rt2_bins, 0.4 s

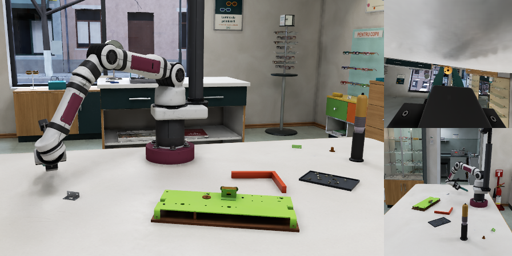R 100 -387 36, -90 -13 -43, 16 -99 -4, 20. Camera 1318 -231 385, -95 22 -20, 23 97 1

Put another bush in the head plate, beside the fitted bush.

0 178 158 142 168 114 166 255
